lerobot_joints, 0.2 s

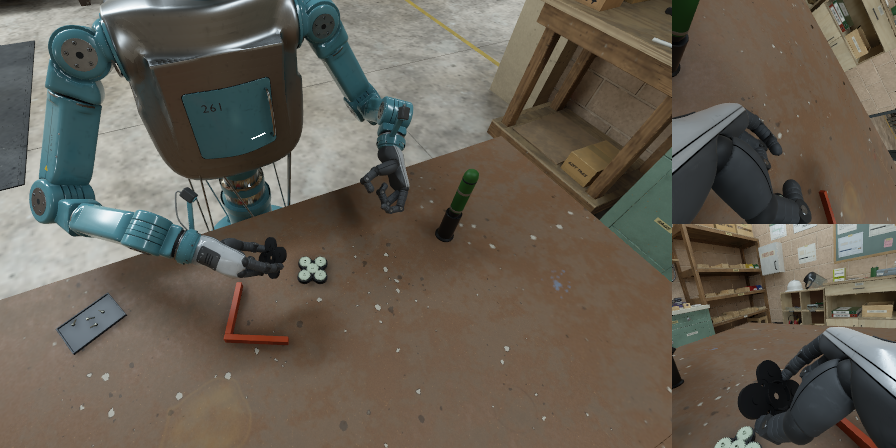R joints 32 34 -34 111 63 -41 35, 504 -44 143, -5 80 -60, 95 22 21, 30, tips 16 16 124, 15 77 125, 7 45 62. L joints 4 30 6 131 52 -64 103, 483 201 177, 40 -90 -14, -67 -39 63, 20, tips 17 -22 106, 17 -71 106, 7 -44 68. Torso joints 255. Base. Camera 893 -102 744, -54 28 -79, 43 90 3
{"right_j1.pos": 32.3, "right_j2.pos": 34.0, "right_j3.pos": -33.7, "right_j4.pos": 110.8, "right_j5.pos": 63.2, "right_j6.pos": -40.5, "right_j7.pos": 34.6, "right_grip.pos": 31, "right_thumb_x.pos": 15.6, "right_thumb_y.pos": 15.7, "right_thumb_z.pos": 124.3, "right_index_x.pos": 15.5, "right_index_y.pos": 76.6, "right_index_z.pos": 125.4, "right_middle_x.pos": 6.6, "right_middle_y.pos": 45.1, "right_middle_z.pos": 62.4, "left_j1.pos": 4.1, "left_j2.pos": 29.7, "left_j3.pos": 6.0, "left_j4.pos": 131.1, "left_j5.pos": 51.9, "left_j6.pos": -63.5, "left_j7.pos": 103.4, "left_grip.pos": 21, "left_thumb_x.pos": 16.5, "left_thumb_y.pos": -22.1, "left_thumb_z.pos": 106.1, "left_index_x.pos": 17.0, "left_index_y.pos": -71.1, "left_index_z.pos": 106.2, "left_middle_x.pos": 6.6, "left_middle_y.pos": -43.6, "left_middle_z.pos": 67.9, "t1.pos": 254.9, "forward.pos": 0.0, "left.pos": 0.0, "turn_left.pos": 0.0}

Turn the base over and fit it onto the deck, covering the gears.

{"right_j1.pos": 34.7, "right_j2.pos": 31.8, "right_j3.pos": -35.6, "right_j4.pos": 113.6, "right_j5.pos": 49.2, "right_j6.pos": -50.3, "right_j7.pos": 44.7, "right_grip.pos": 16, "right_thumb_x.pos": 16.4, "right_thumb_y.pos": 25.3, "right_thumb_z.pos": 123.2, "right_index_x.pos": 16.2, "right_index_y.pos": 67.7, "right_index_z.pos": 124.4, "right_middle_x.pos": 6.6, "right_middle_y.pos": 45.2, "right_middle_z.pos": 63.2, "left_j1.pos": -3.8, "left_j2.pos": 28.2, "left_j3.pos": 12.3, "left_j4.pos": 134.1, "left_j5.pos": 46.9, "left_j6.pos": -57.8, "left_j7.pos": 101.3, "left_grip.pos": 25, "left_thumb_x.pos": 16.2, "left_thumb_y.pos": -19.6, "left_thumb_z.pos": 106.1, "left_index_x.pos": 15.9, "left_index_y.pos": -74.5, "left_index_z.pos": 107.4, "left_middle_x.pos": 6.6, "left_middle_y.pos": -43.6, "left_middle_z.pos": 73.9, "t1.pos": 254.9, "forward.pos": 0.0, "left.pos": 0.2, "turn_left.pos": 0.0}
